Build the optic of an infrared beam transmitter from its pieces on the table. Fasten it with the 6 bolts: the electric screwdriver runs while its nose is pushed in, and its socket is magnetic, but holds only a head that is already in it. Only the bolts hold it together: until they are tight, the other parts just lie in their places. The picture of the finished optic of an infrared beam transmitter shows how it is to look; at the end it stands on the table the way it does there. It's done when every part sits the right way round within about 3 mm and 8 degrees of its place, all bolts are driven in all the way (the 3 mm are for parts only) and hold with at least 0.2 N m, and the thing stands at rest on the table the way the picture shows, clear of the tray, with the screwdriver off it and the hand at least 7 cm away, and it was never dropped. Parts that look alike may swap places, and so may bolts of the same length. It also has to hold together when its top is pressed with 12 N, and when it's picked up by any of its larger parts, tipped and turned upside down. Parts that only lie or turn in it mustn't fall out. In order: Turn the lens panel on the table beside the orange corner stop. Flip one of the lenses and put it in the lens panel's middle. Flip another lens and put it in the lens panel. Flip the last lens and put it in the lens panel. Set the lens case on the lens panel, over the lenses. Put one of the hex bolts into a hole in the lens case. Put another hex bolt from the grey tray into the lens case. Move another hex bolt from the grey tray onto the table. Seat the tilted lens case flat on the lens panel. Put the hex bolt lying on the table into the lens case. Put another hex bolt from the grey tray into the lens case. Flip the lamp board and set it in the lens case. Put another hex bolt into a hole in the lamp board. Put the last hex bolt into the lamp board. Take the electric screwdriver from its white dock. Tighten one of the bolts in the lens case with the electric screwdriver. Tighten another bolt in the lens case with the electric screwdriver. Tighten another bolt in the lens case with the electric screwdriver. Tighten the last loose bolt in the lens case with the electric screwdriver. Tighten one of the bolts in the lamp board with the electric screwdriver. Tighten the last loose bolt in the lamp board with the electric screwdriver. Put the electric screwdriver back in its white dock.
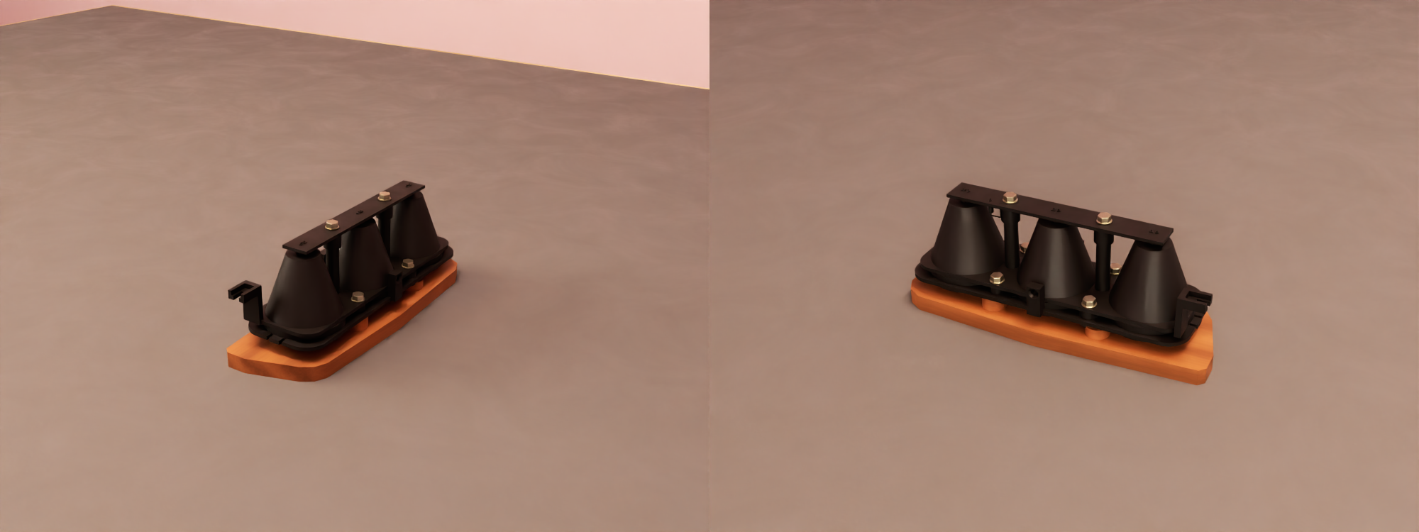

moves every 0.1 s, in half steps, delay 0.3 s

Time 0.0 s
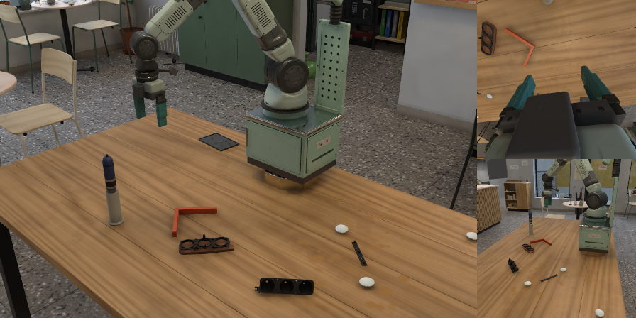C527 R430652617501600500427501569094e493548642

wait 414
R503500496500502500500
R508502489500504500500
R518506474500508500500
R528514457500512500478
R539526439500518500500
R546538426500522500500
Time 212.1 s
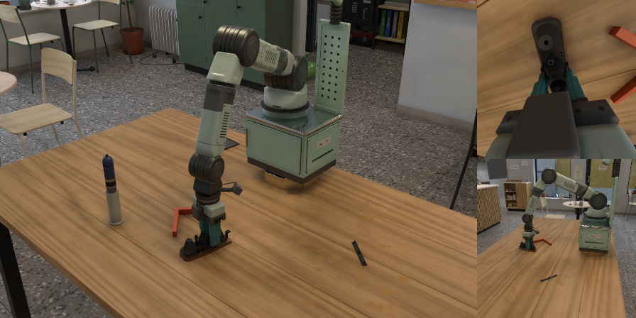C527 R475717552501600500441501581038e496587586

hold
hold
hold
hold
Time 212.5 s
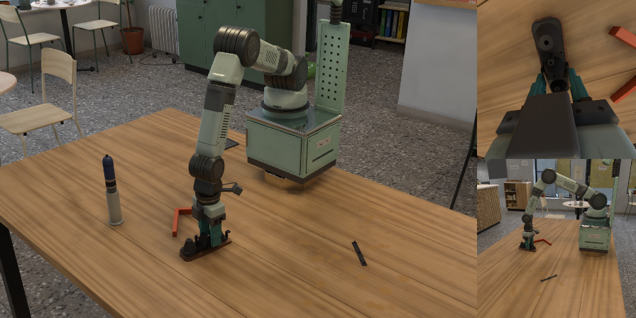C527 R475717552500600501441500581042e496587586

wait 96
R500496500
R500490500
R500478500
R500468502
R497458506
R490452511498498500500
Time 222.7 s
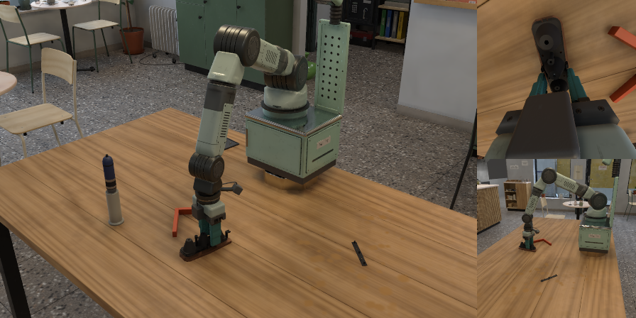C527 R475716552500600501441500581042e497587586

R480448528498494500500
R470452546498490498500
R459458567498486498500
R450464584498484500500
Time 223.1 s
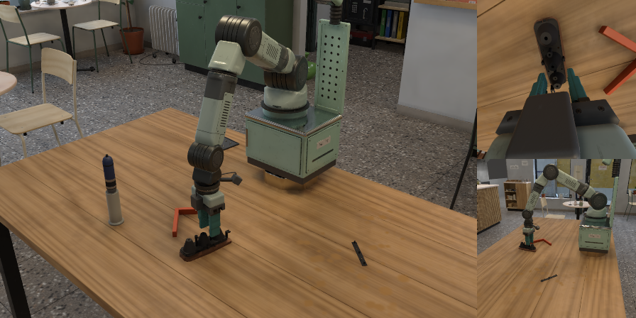C527 R475708553500600500441500580042e497580590

R447472594498482500500
R446480598496480499470
R450484602496480499500
R456488603496480499500
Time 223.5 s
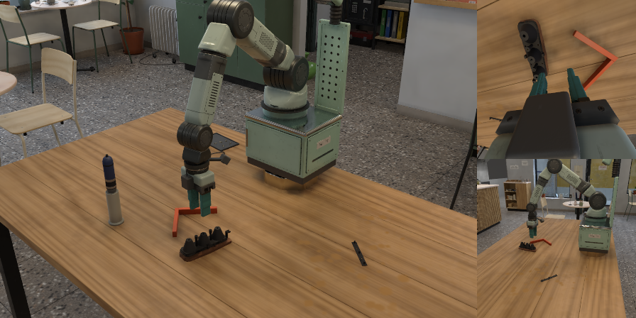C527 R468700564501600499435502576042e491571601

R457490607496478499500
R464492606496478501500
R469494613496478501500
R475496610496478501500
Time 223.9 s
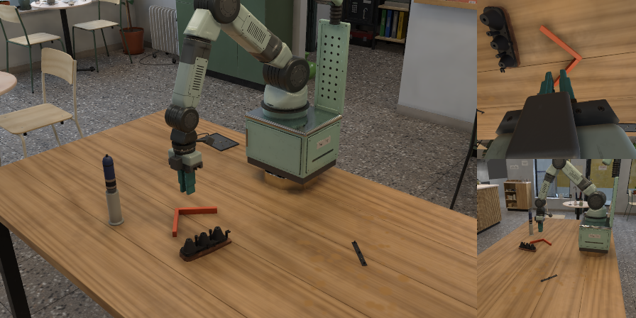C527 R457696587502600496424504564012e482565618

R481498614498478500500
R486498615496476501500
R492502616496476501500
R497504613496478501500
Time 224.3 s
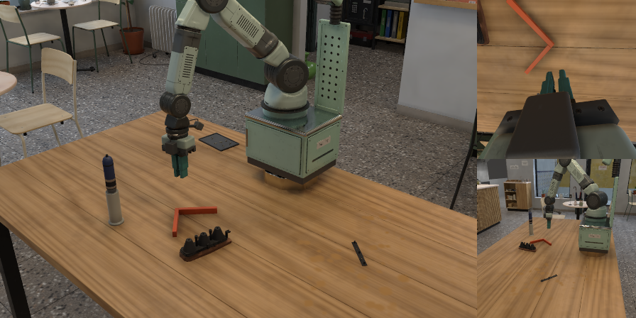C527 R450695609502600493414506551012e475562637

R503506615496478501500
R509506616496478501500
R517506615496478501500
R523508616496476501500
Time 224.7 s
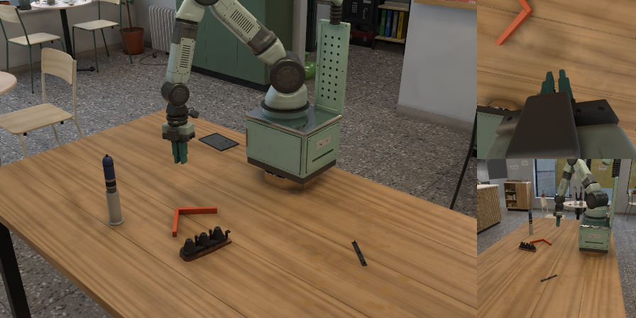C527 R448695633503599490407506536012e472561658

R529510611496478501500
R533512611496478501500
R538514610496478501500
R540518604497480504500
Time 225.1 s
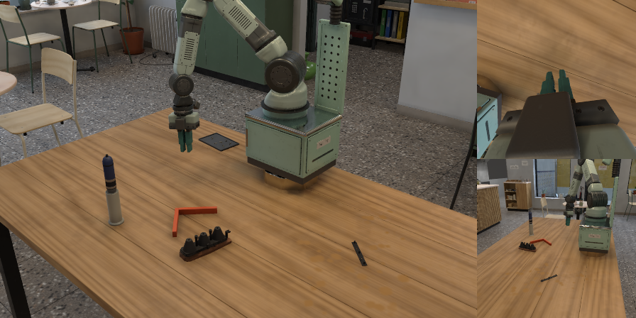C527 R451696654503599487403506522012e475562680

R547520603497480504500
R553522602496480501500
R555526598496480501500
R556528594497482504500
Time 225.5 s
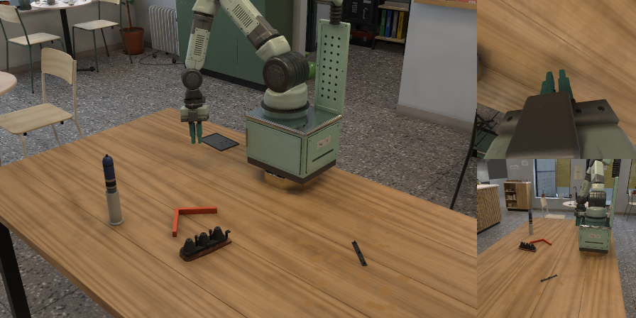C527 R459699680504599484400505504012e483565701

R553534586497484504500
R552540578498486502500e559542569
R544542562498488502500
R530538544498490502500
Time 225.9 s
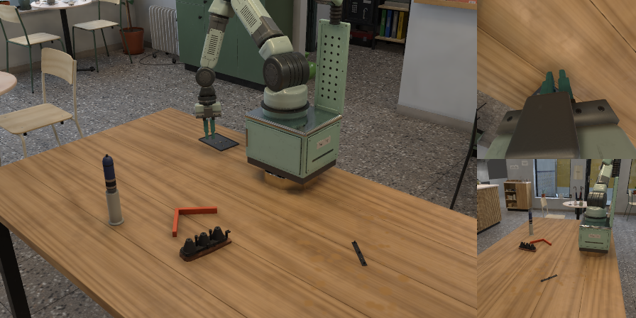C527 R470704700504598482401502490012e496570719

R520530529
R512522516
R505512507
hold
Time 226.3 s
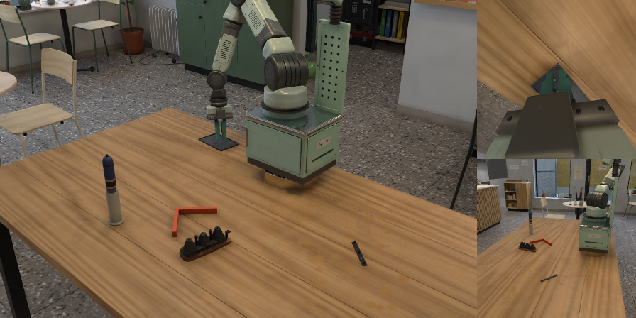C527 R479712713504598480402501481012e506579731

hold
R500500500500498500500
hold
hold
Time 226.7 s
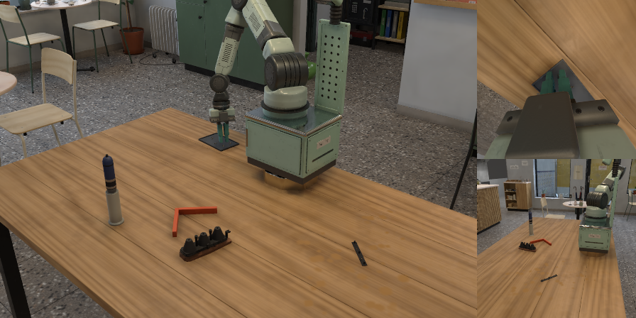C527 R481715715505598480402501480012e507582733

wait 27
R500500500496500499500
R500502500488502496500
R500506502475502495500
R497508504457504492500
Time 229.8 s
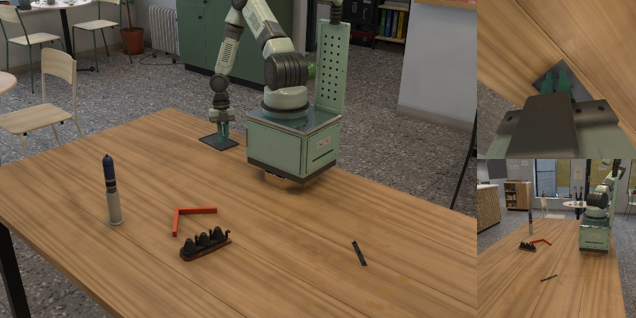C527 R481716715505598480402501479012e507582733

R497510504445504491500
R498512502443504490500
R498512500451504491500
R498510500467502493500
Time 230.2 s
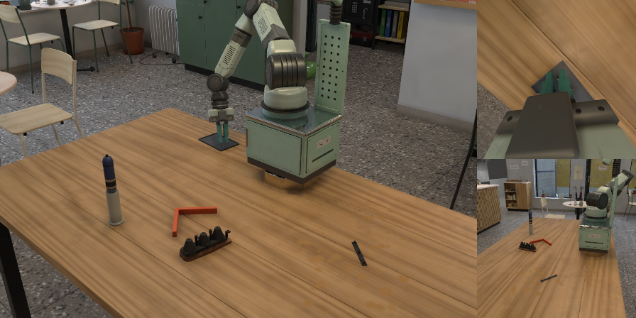C527 R481717716509590458402501481012e518592742

R500508500482500496500
R500506502492500499500
R500504502498500500488
hold
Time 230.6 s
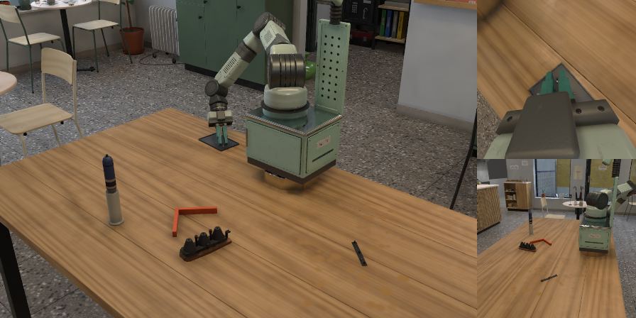C527 R480719716512573433402500483012e526613749

hold
hold
hold
hold
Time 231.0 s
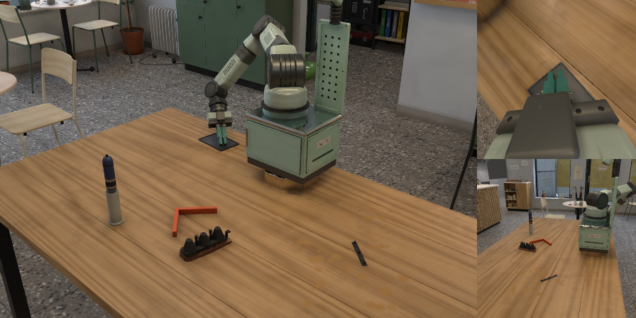C527 R480719716512572431402500483006e526615749

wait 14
R500498498
R500494498
R497484494500502498500
R494470487501506494500
R488460470502512486500
R482454451503518478500
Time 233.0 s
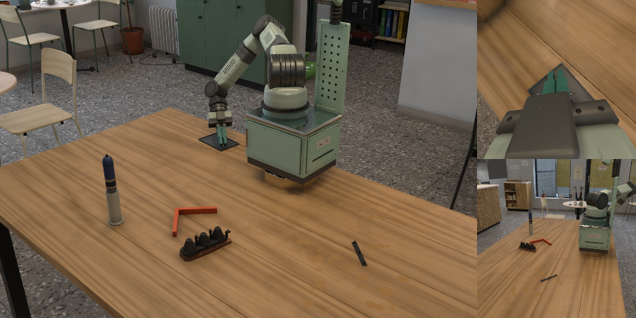C527 R480718716512572431402501483006e526615749

R475452430506522471500
R471456413507528465500
R469464403507532461500
R468470397510536457500
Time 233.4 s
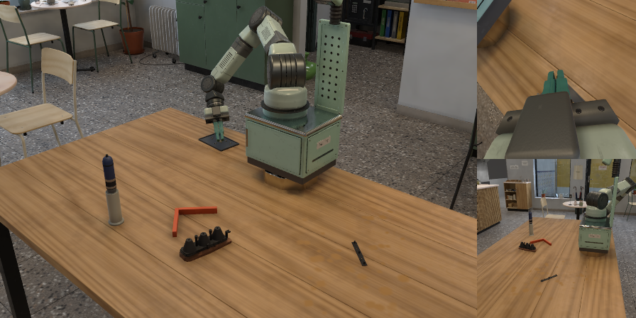C527 R477710708514572432401512493006e523607748

R470476395510536457500
R472482393510536457500
R476486392512536455500
R477488388514538453500
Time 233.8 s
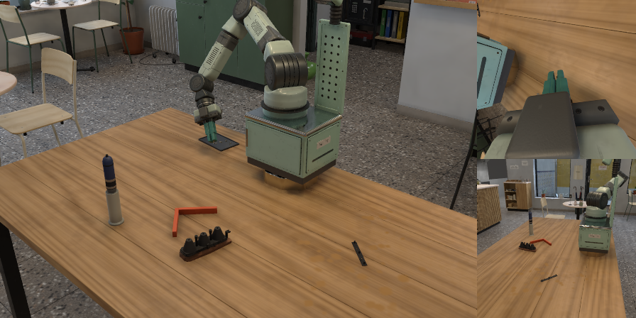C527 R471703688519572433410540517006e508596741

R479490386514538455500
R481494388514538455500
R485496389514536455500
R487496385516536456500
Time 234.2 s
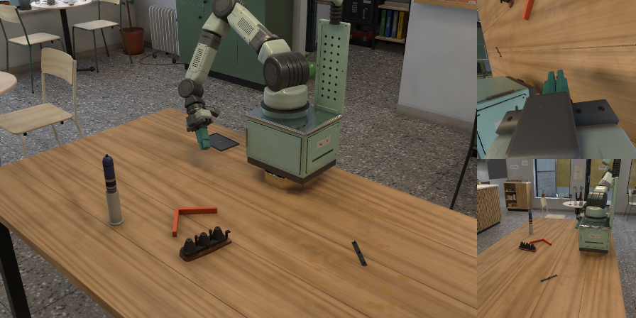C527 R466700665525571434435563543006e490590729

R489498386516536456500
R493500390518536458500
R495504390518536458500
R497506389518536458500
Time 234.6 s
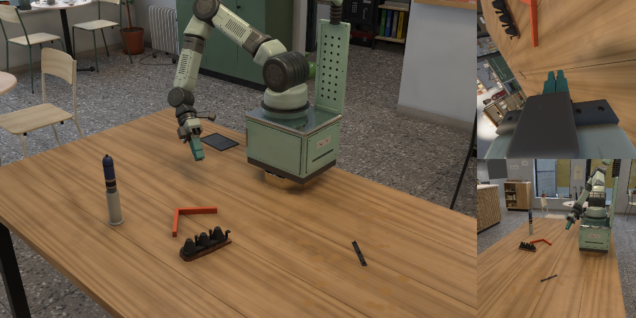C527 R463699642530569435471572563006e473588713

R501508387518536458500
R503508389520534458500
R507510388520534458500
R509510388520534458500
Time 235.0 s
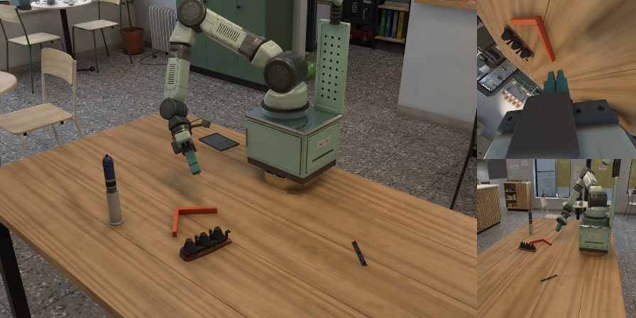C527 R462700621535568435505567574006e460588694

R513512389521534461500
R515514389521532461500
R516520395521530462500
R520524398519530464500
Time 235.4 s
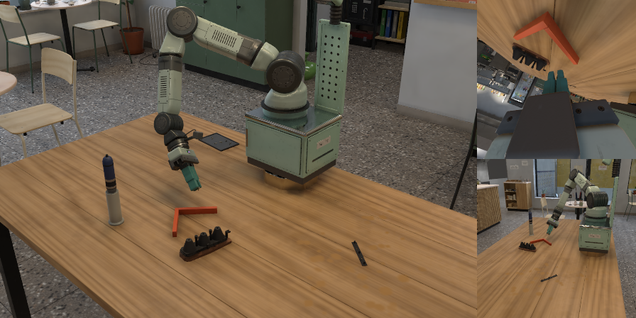C527 R463702599539566436541549577006e452592673

R523528402518528468500
R522532408516524472500
R520534424513518478500
R518532444510514483500
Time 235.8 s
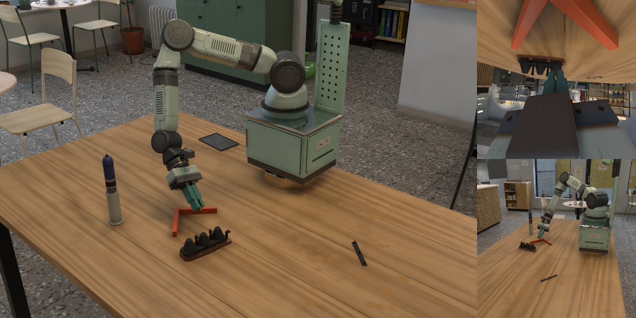C527 R467707574544564437570519569006e449597652

R513524465507508491500
R509516479503504494500
R503508490500502498500
hold
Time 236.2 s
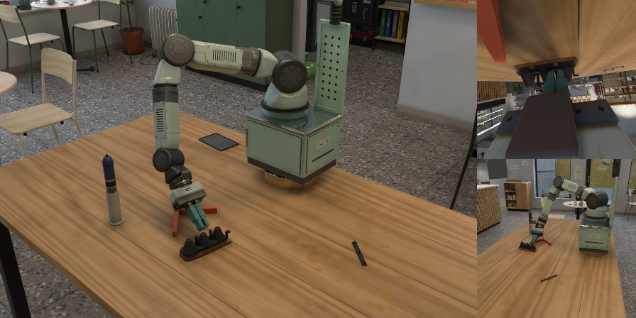C527 R471713559547563438579501561006e449604637

hold
hold
hold
hold
hold
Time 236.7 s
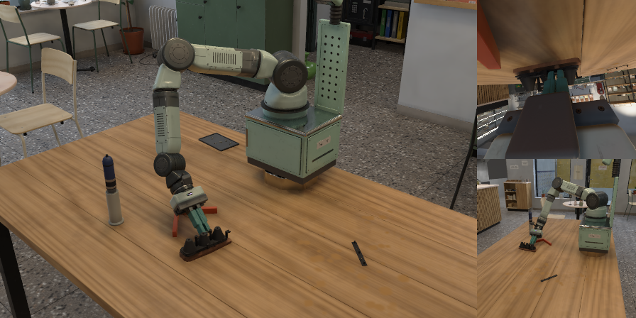C527 R472715557547563438580500560006e449607634

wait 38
R502502500
R502504500
R502506500
R502506500
R502506500
R502506500
R500506500
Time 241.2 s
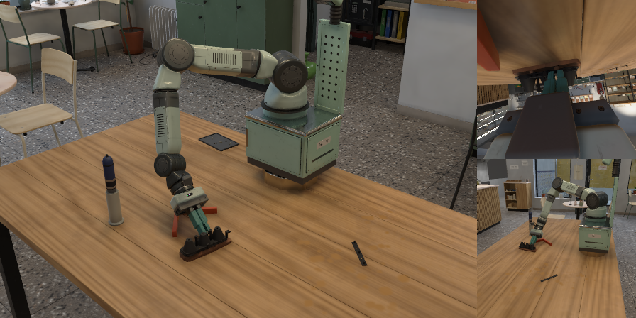C527 R472715557547563438580500560006e449608634

hold
hold
hold
hold
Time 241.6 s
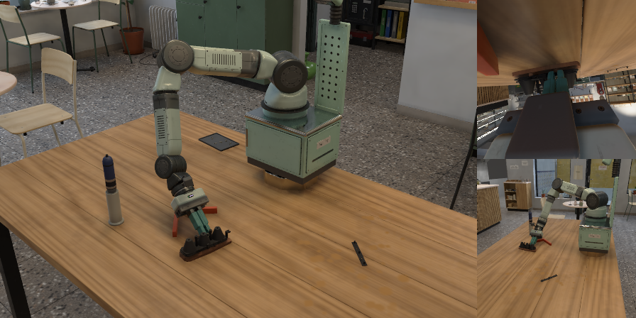C527 R473717557547563438580500560006e449609634

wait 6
R500502500
hold
hold
R498500502
hold
R498500502502500502500
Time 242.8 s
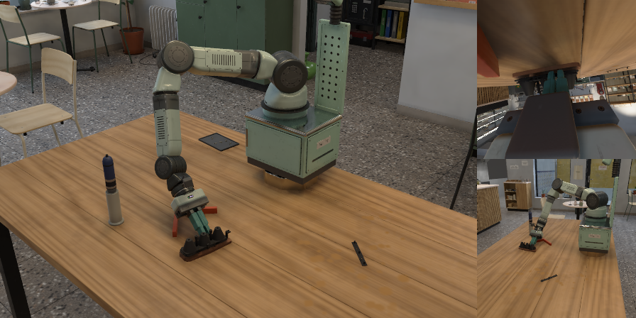C527 R473717557547563438580500560006e449609634

R500500502505500505500
R500500500509500507500
R500500500515500510500
R500498498515500510500
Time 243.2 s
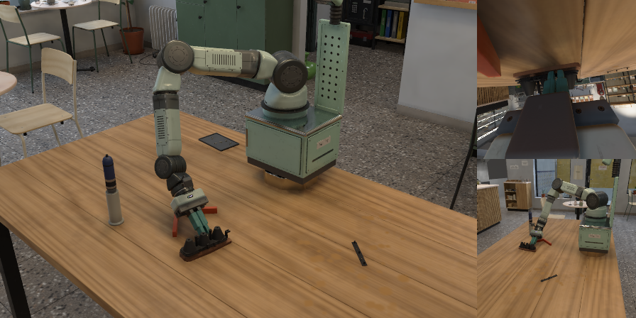C527 R472717558546564438580500560006e449609634

R500498500511500508500
R500500500505500505500
hold
hold
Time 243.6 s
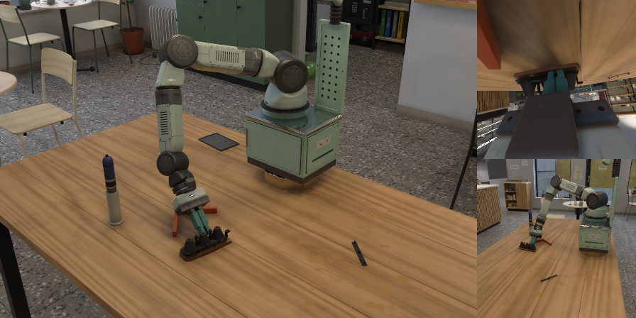C527 R472717558542572444580500560006e452603629

hold
hold
hold
hold
R500500500500500500514
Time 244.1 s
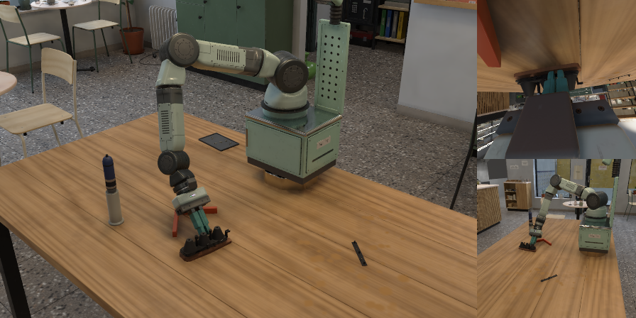C527 R472717558541573446580500560006e453602627

R500500500500500500503
hold
hold
hold
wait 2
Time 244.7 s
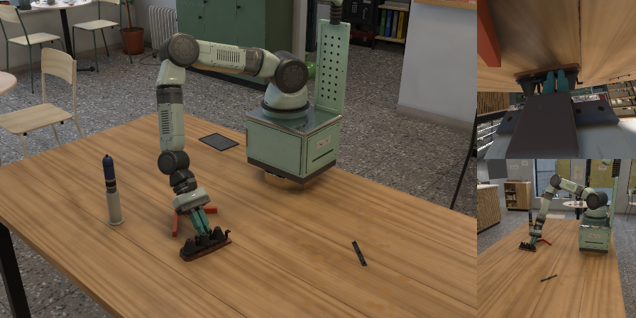C527 R472717558541573446580500560008e453602628

hold
hold
hold
hold
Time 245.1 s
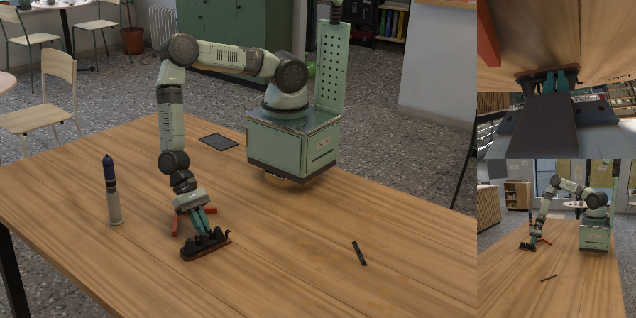C527 R472717558541573446580500560008e453602628

hold
hold
hold
hold
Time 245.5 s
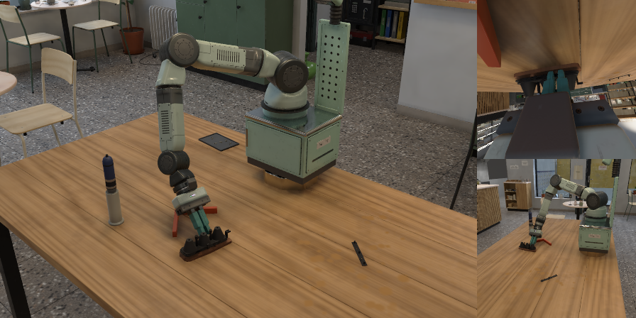C527 R472717558541573446580500560008e453602628

hold
hold
hold
hold
